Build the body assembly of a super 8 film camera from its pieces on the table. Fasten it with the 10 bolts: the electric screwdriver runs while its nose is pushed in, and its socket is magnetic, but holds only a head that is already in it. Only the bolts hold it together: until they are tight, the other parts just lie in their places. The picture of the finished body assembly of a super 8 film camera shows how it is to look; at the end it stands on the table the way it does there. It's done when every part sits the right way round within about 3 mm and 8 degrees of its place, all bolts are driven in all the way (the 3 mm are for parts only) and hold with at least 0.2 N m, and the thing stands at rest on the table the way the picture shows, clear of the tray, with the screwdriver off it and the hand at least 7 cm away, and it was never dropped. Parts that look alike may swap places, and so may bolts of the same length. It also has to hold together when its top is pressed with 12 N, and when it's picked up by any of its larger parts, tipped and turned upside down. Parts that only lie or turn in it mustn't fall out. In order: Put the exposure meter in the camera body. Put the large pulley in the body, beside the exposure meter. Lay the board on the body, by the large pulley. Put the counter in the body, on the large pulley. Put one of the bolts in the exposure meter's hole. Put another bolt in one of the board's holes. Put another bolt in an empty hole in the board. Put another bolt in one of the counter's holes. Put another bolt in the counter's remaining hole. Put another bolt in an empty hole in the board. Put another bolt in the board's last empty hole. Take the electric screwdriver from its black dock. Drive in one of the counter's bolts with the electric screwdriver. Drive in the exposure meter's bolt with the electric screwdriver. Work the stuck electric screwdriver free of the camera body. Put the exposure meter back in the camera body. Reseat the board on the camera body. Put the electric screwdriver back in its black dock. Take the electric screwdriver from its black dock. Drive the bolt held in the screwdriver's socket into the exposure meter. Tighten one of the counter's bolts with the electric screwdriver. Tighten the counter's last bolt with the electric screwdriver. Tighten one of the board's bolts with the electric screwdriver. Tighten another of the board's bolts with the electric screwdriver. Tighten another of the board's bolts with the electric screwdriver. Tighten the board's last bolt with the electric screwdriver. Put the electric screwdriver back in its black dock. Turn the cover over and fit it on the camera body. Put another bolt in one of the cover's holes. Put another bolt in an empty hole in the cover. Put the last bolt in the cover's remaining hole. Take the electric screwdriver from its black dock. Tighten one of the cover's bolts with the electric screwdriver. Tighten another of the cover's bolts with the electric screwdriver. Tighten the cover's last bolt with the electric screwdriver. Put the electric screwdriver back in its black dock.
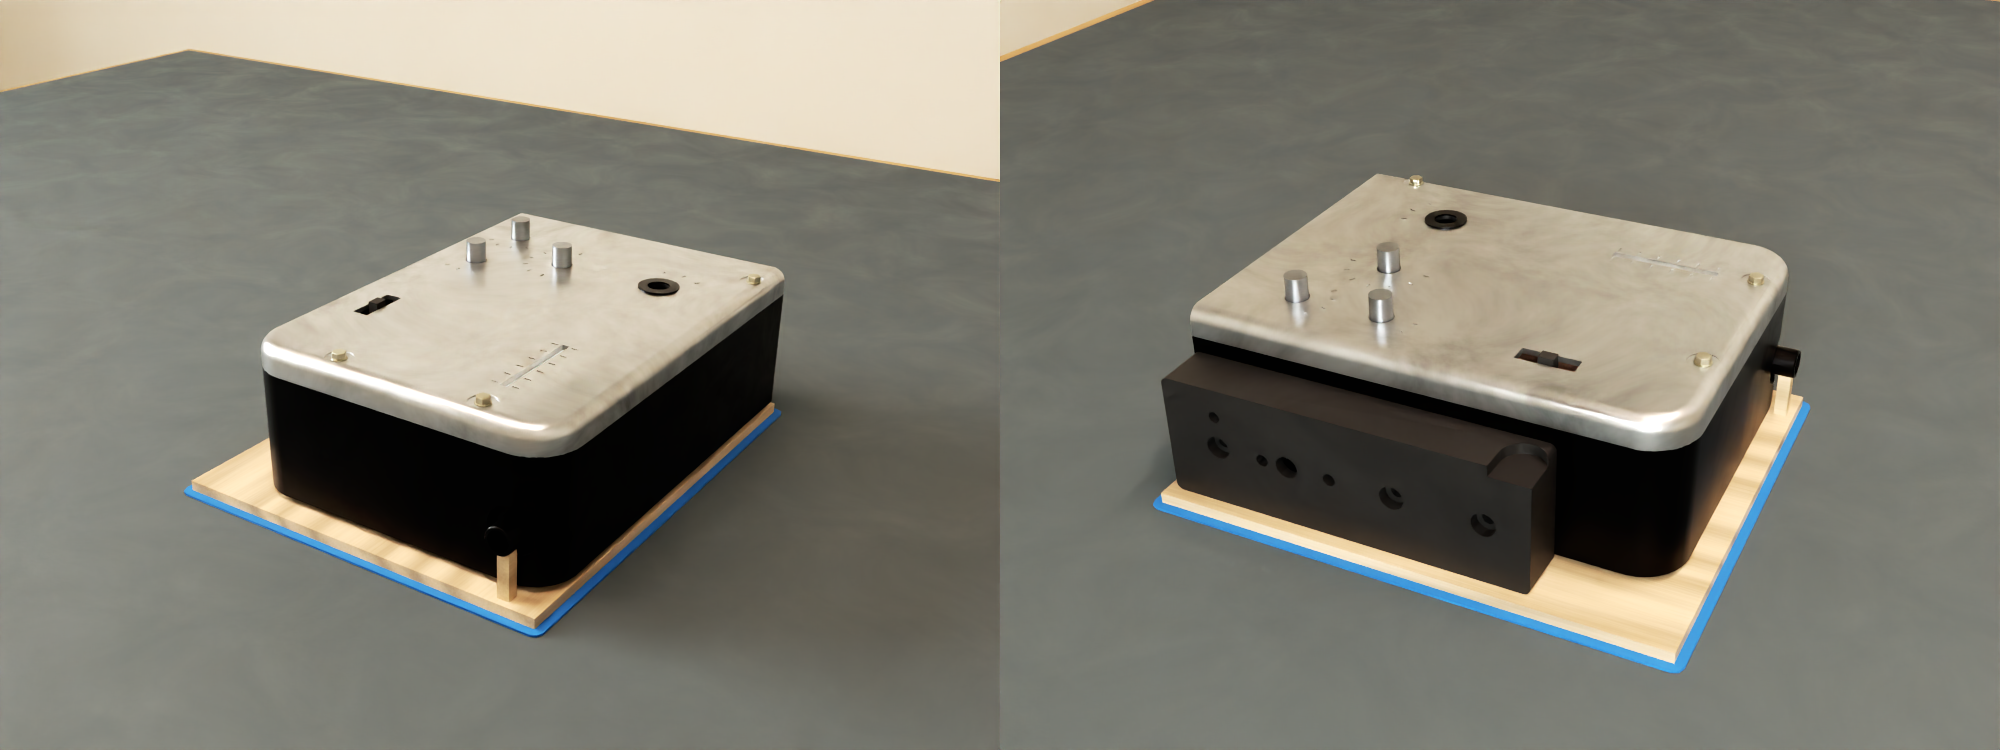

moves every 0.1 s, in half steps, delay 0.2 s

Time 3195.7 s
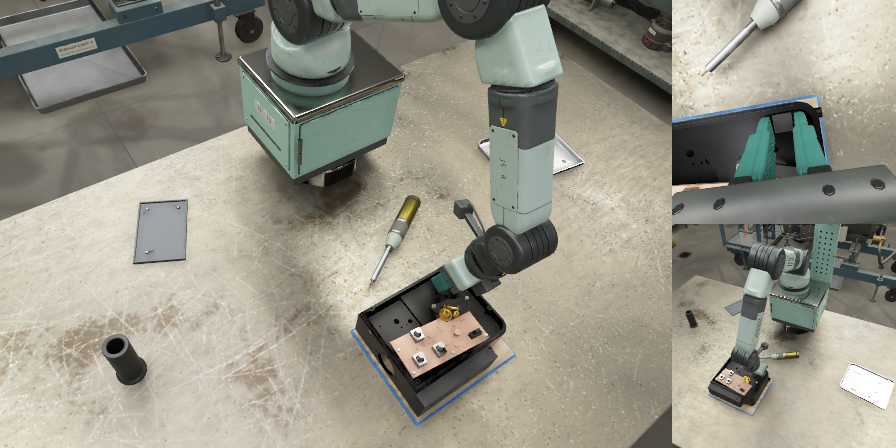C553 R563692364482594528584500554023e550570387

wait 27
R500498500
R500492500
R500482500
R499472498499500498500
R495470489496500498500
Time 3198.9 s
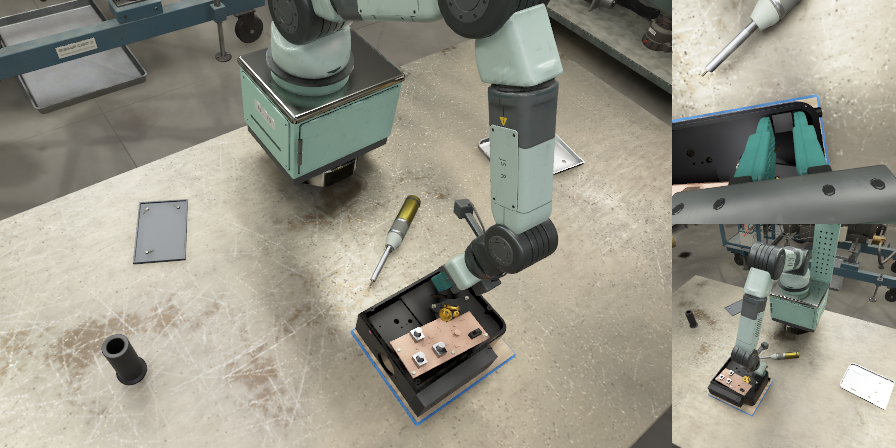C553 R563692364482594528584500554023e550569387

R487474471491502494500
R474478450483506487500
R462480427473508484500
R453482414468508482500
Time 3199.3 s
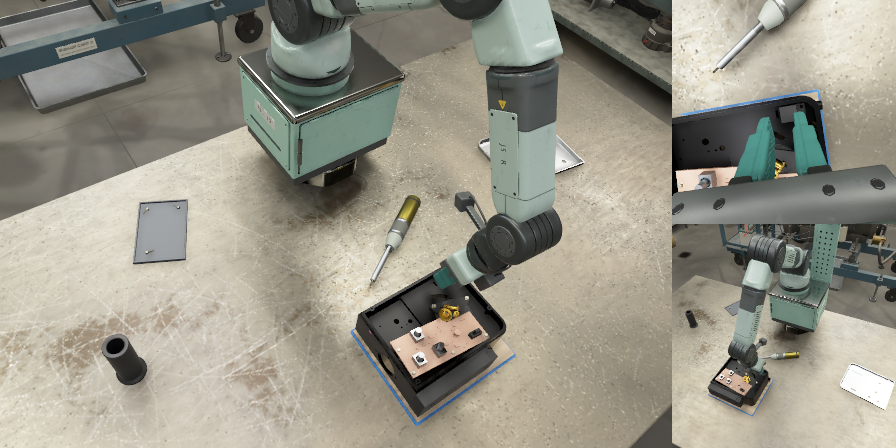C553 R562686361485596525584499554023e547564388

R451488413466508483500
R454494422470506486500
R467500447479504492500
R480504468488502496500
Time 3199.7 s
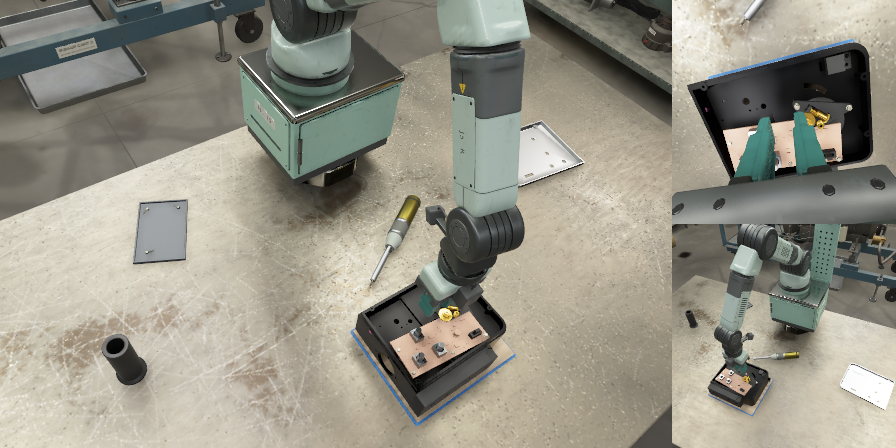C553 R551682341499600501587500549023e534557385

R492508486494502499500
R498510497
R501510502
hold
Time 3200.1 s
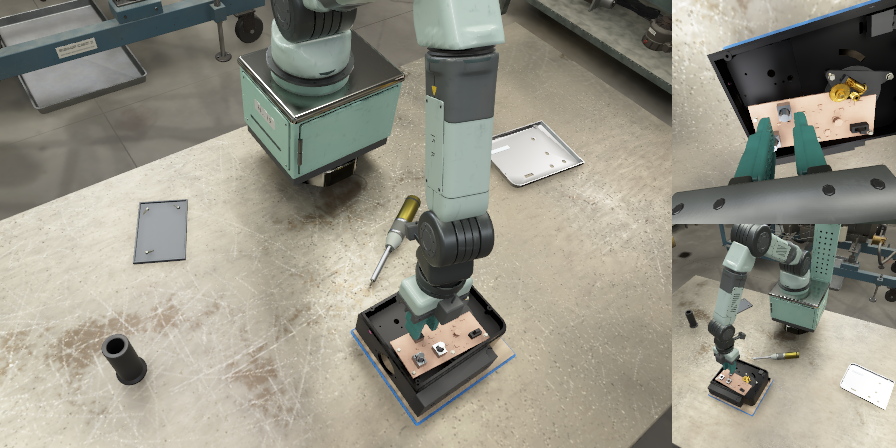C553 R547683335502600493588501547023e531557384

hold
hold
hold
hold
hold
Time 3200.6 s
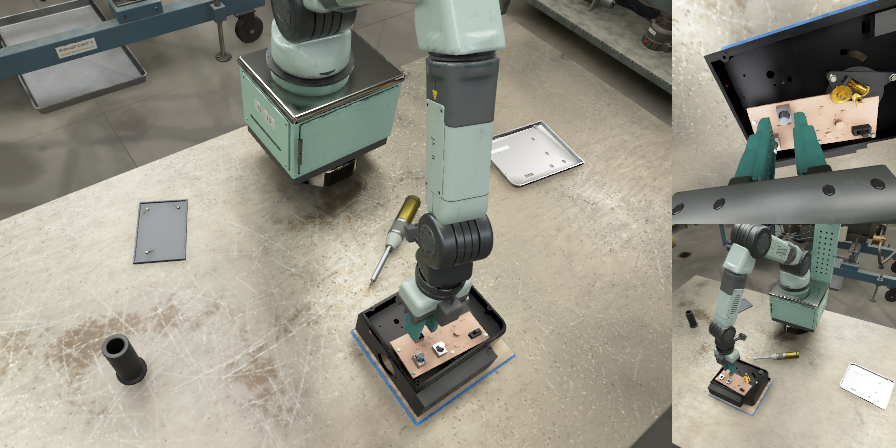C553 R547684335502600493588502547023e532558384

hold
hold
hold
hold
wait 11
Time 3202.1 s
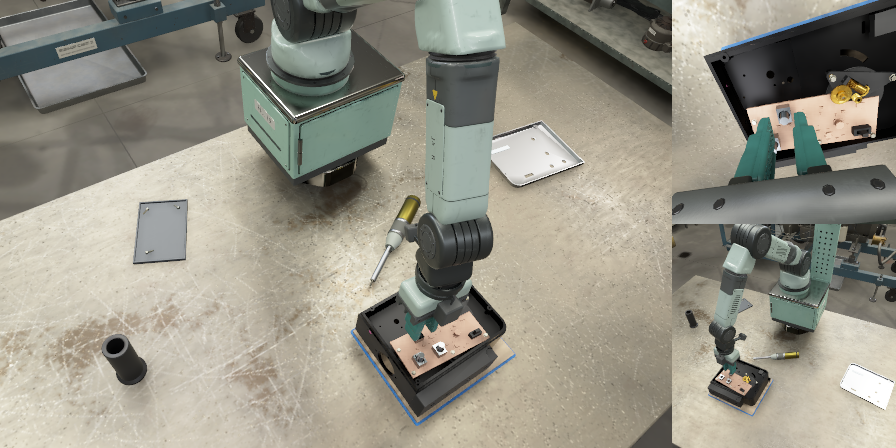C553 R547684335502600493588502547023e532558384

hold
hold
hold
hold
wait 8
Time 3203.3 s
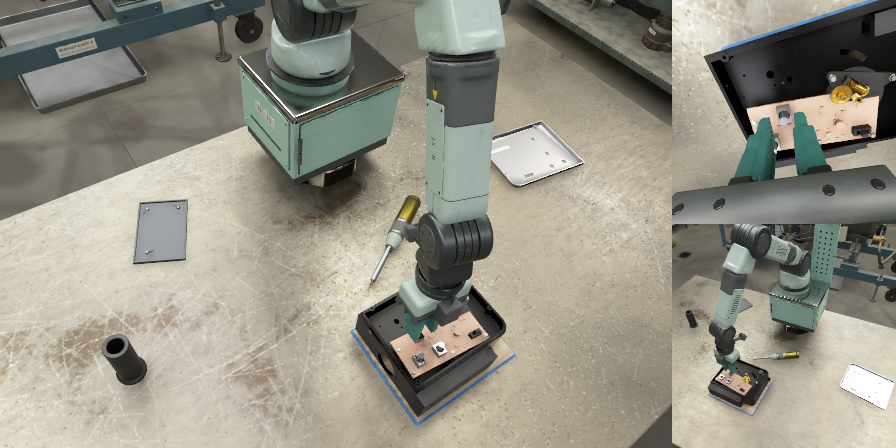C553 R547684335502600493588502547023e532558384

hold
hold
hold
hold
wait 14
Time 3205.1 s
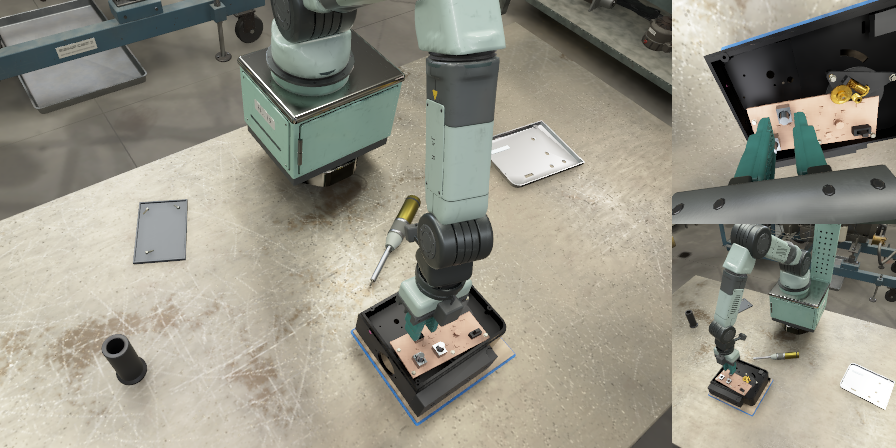C553 R547684335502600493588502547023e532558384

hold
hold
hold
hold
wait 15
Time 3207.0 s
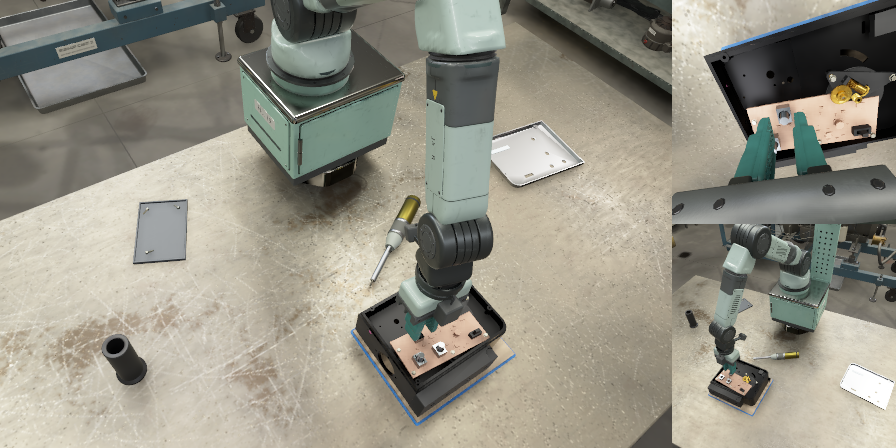C553 R547684335502600493588502547023e532558384

hold
hold
hold
hold
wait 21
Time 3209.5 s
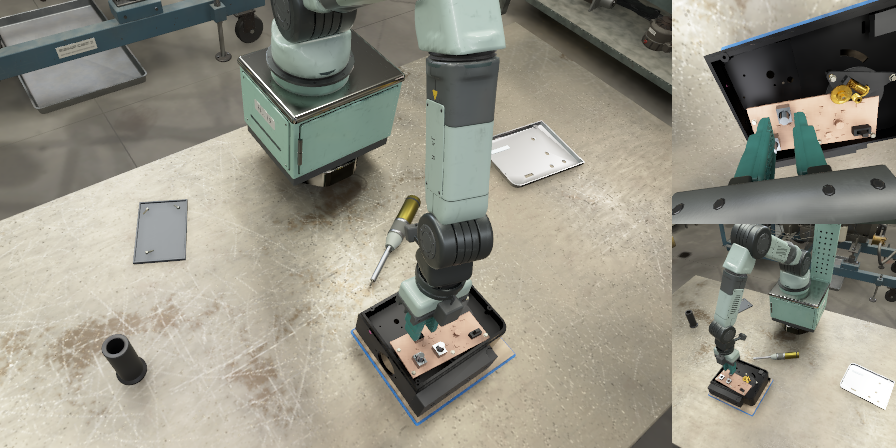C553 R547684335502600493588502547023e532558384

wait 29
R500502500
hold
R498506501
R499510503
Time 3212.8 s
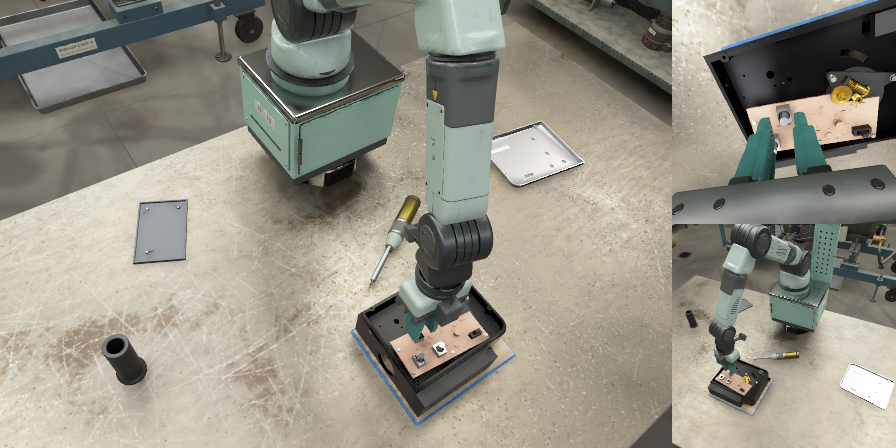C553 R547684336502600493588502547023e532558384

R501514502
R501518502503498501500
R500518500
R500518500500500500500
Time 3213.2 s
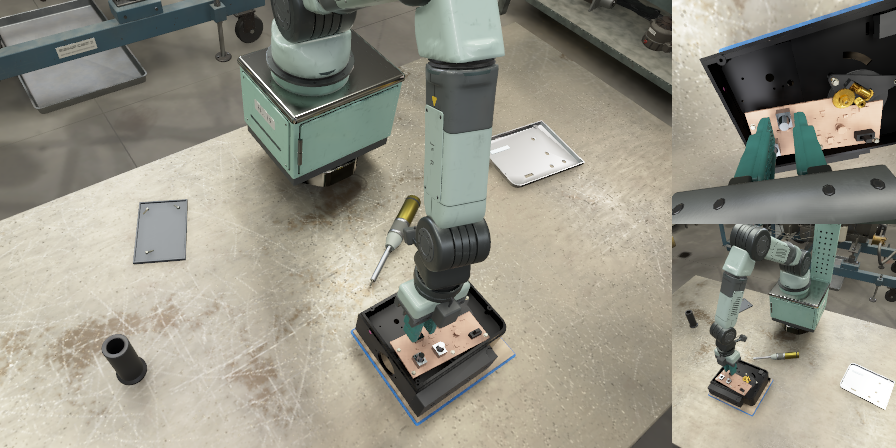C553 R547686336502600493588501547023e532559383

R501514497
R502510499
hold
R500502500
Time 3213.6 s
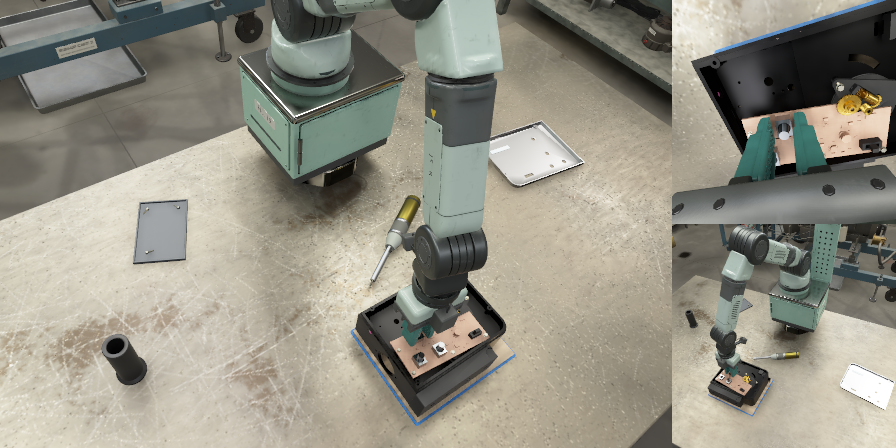C553 R547690336502600494588501547023e533562381

hold
R500500500500500500477
R500500500
hold
hold
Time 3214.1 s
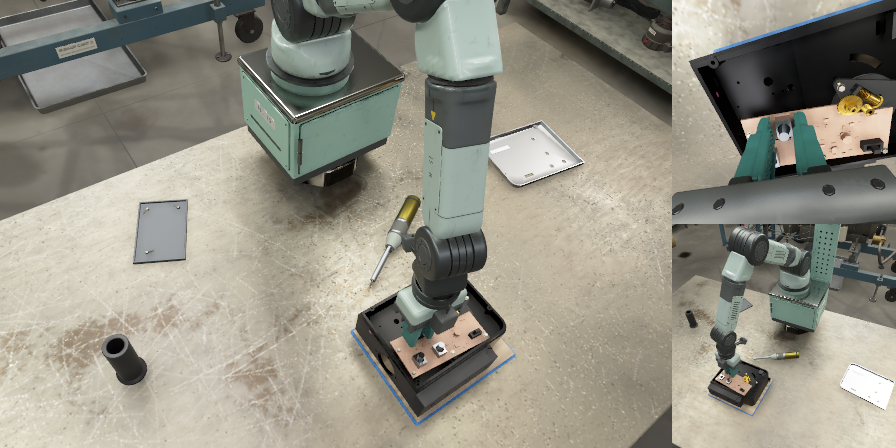C553 R547690336502600494588501547023e533563381

hold
hold
hold
hold
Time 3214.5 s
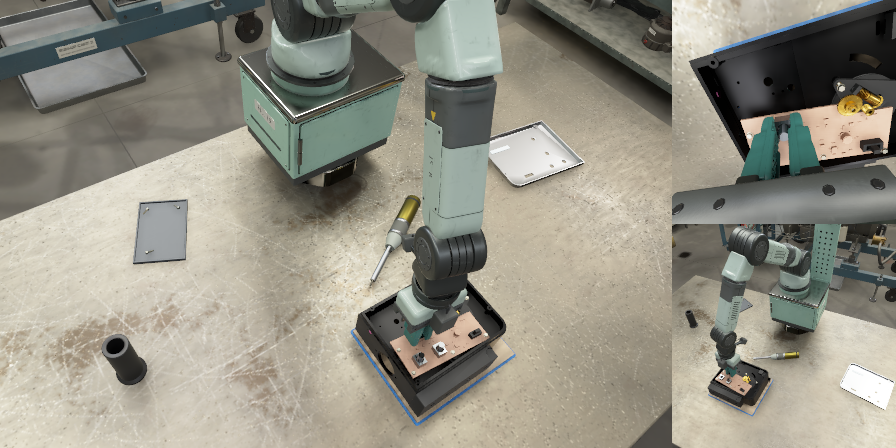C553 R547690336502600494588501547015e533563381

hold
Re490500495
hold
hold
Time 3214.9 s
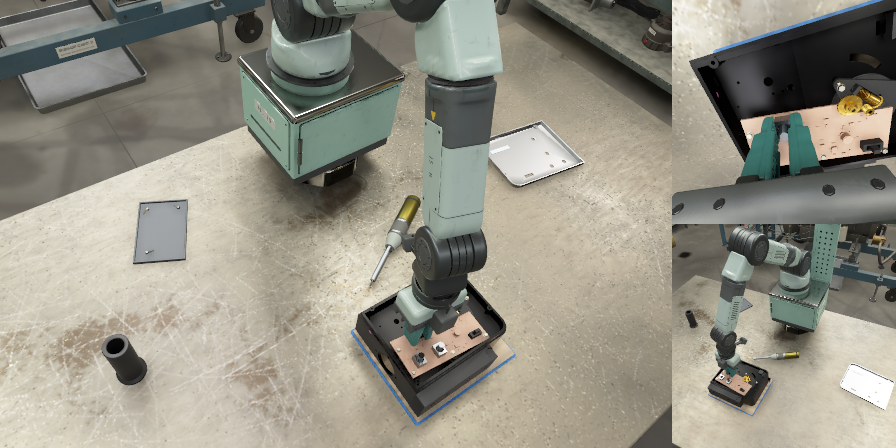C553 R547690336502600494588501547015e533563381

hold
hold
hold
hold
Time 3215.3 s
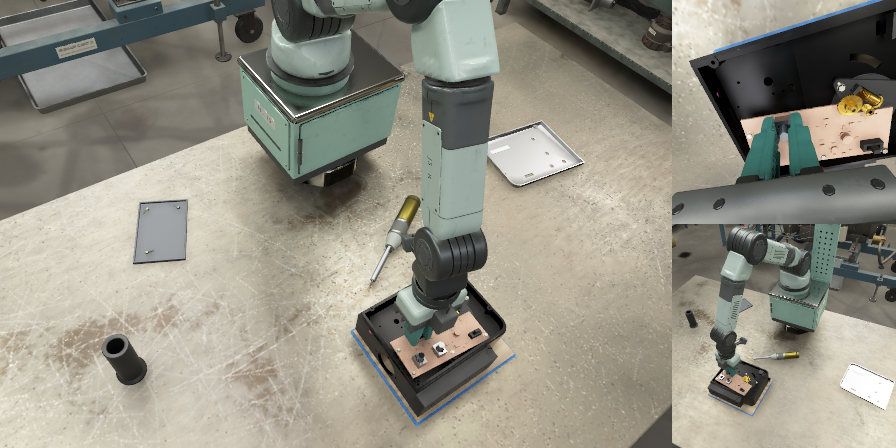C553 R547690336502600494588501547015e532563380

hold
hold
hold
hold
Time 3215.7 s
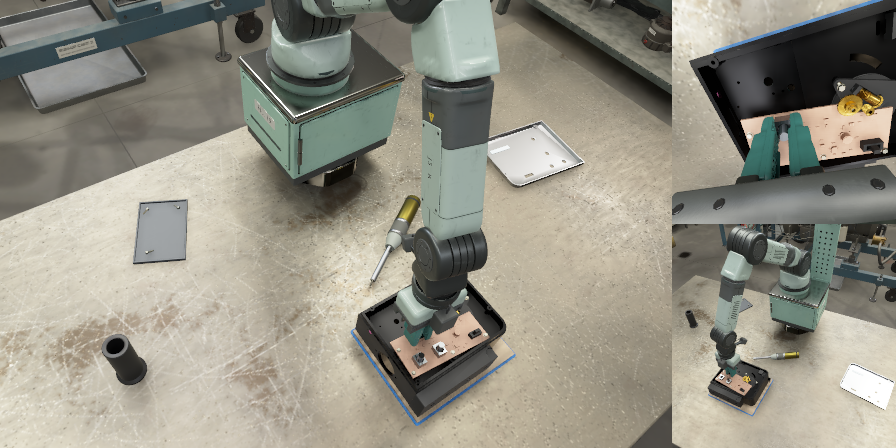C553 R547690336502600494588501547015e532563380

hold
hold
hold
hold
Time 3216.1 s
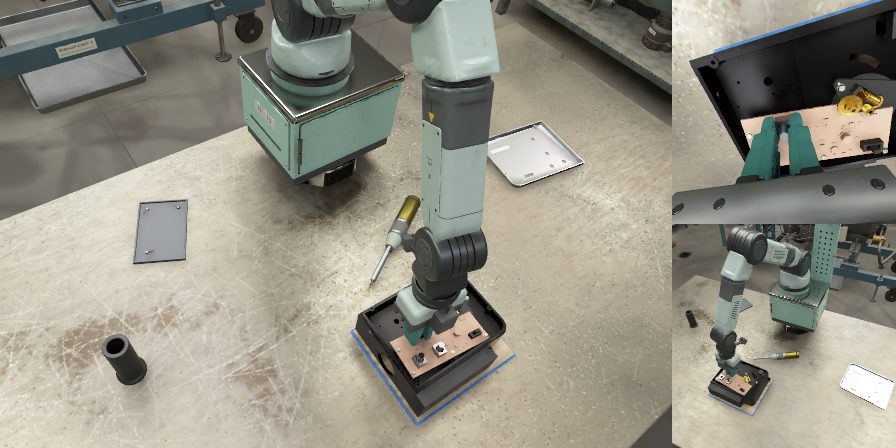C553 R547690336502600494588501547015e532563380

hold
hold
hold
hold
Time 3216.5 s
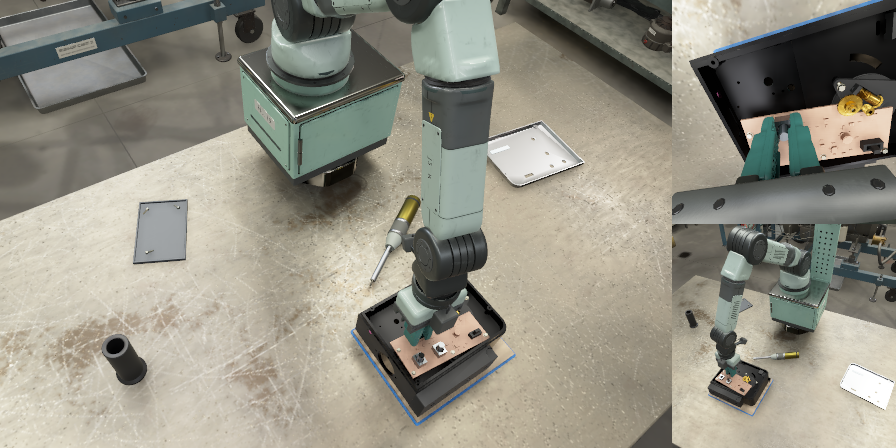C553 R547690336502600494588501547015e532563380

R500498500497500499500
R500498500496500500500
R500496500496500500500
R500496500496500500500
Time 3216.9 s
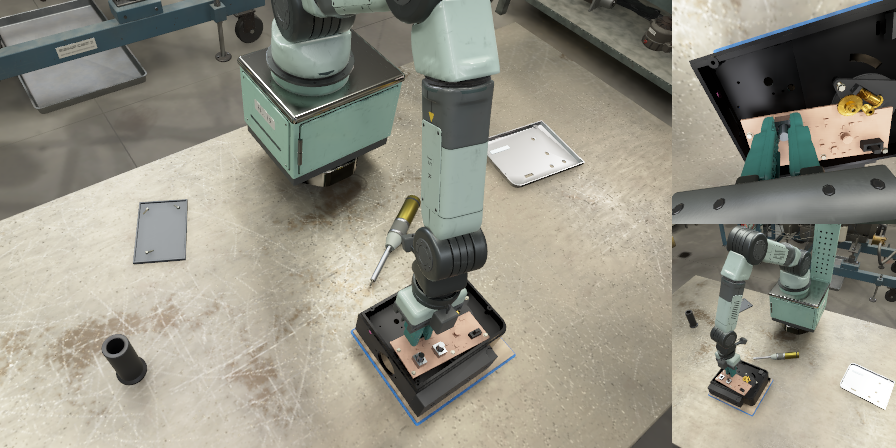C553 R547690336502600493588502547015e532562380

R500496500496500500500
R500496500496500500500
R500496500496500500500
R500496500496500500500
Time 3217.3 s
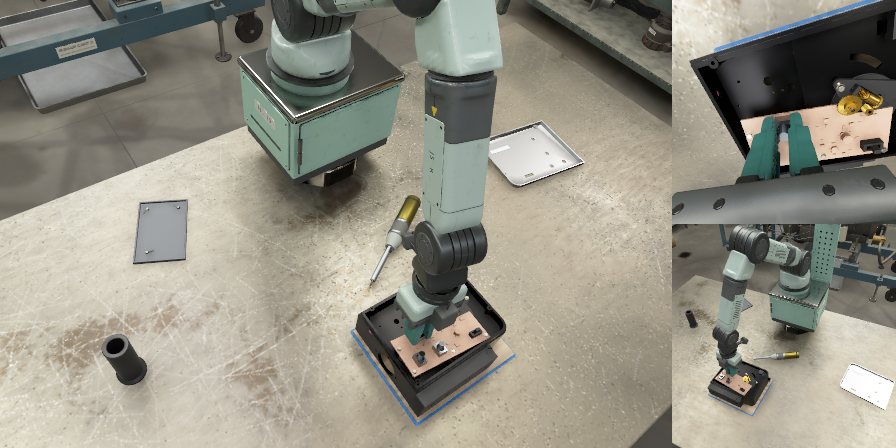C553 R547690336501599490588504547015e533561381

R500496500496500500500
R500496500496500500500
R500496500496498500500
R500496500496498500500
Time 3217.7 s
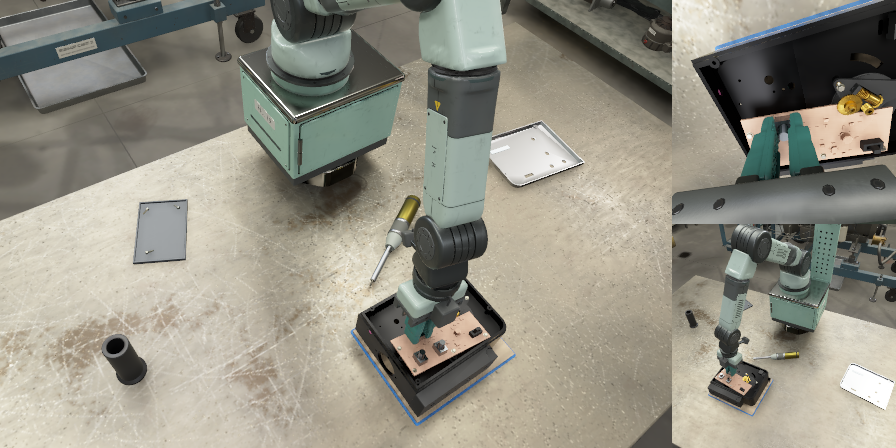C553 R547689336501599487588506547015e534561383

R500496500496500500500
R500498500496500500500
hold
hold
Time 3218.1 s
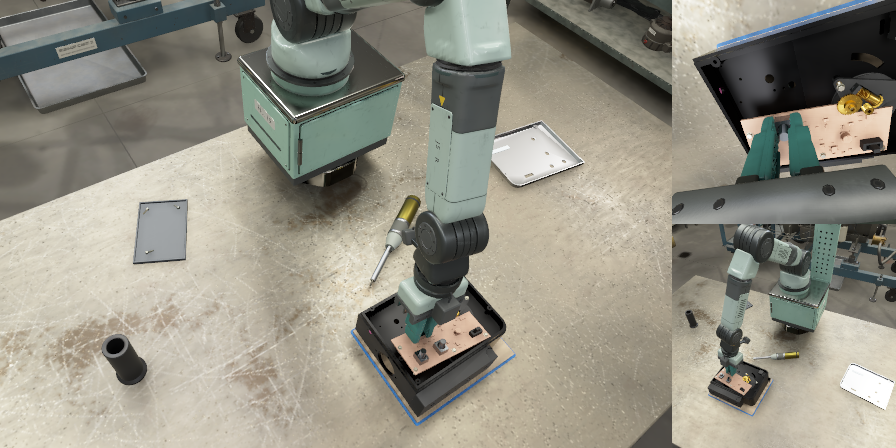C553 R547688336500599483588508547015e536560384

hold
hold
hold
hold
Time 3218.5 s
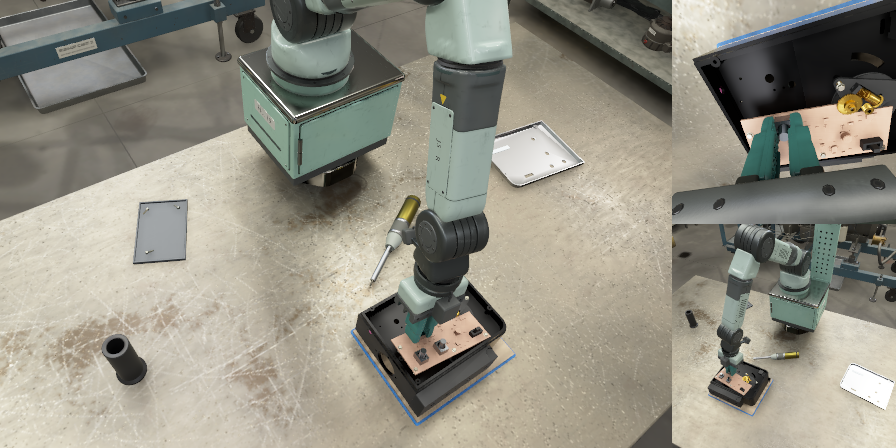C553 R547688336500599483588508547015e536560384

hold
hold
hold
hold
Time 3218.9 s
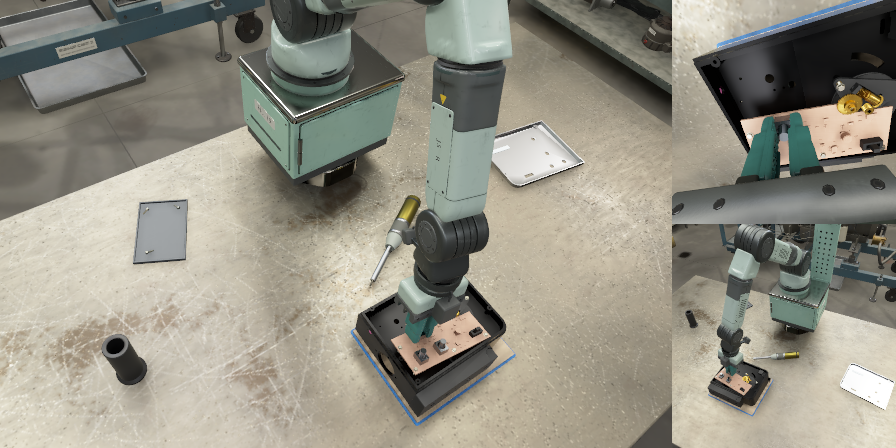C553 R547688336500599483588508547015e536560384

hold
hold
hold
hold
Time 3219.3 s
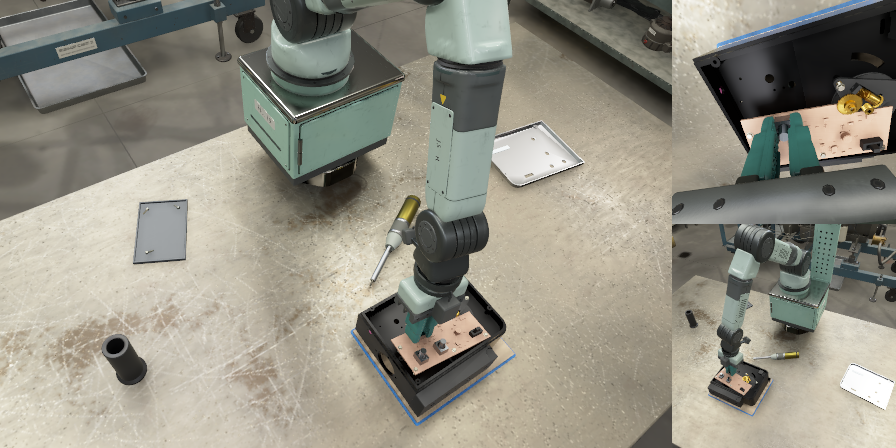C553 R547688336500599483588508547015e536560384

hold
hold
hold
hold
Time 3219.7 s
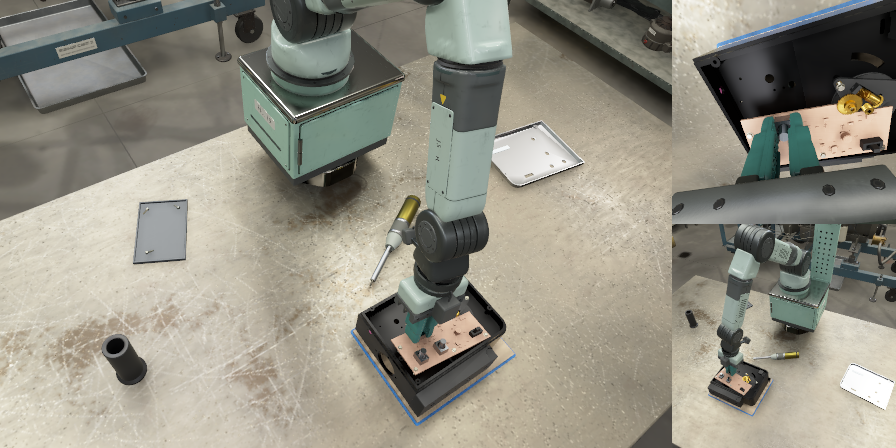C553 R547688336500599483588508547015e536560384

hold
hold
hold
hold
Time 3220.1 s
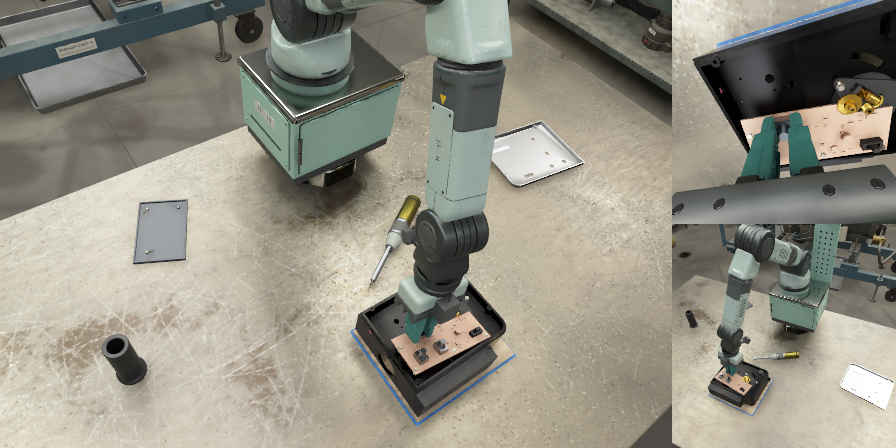C553 R547688336500599483588508547015e536560384

hold
hold
hold
hold
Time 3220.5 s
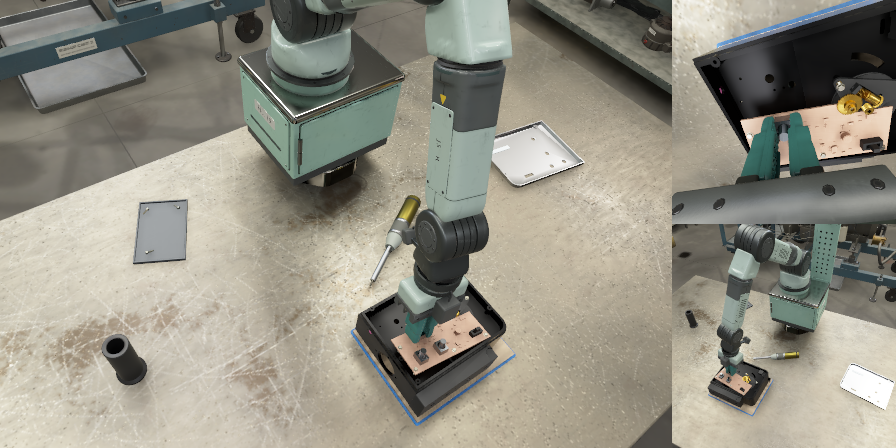C553 R547688336500599483588508547015e536560384

hold
hold
hold
hold
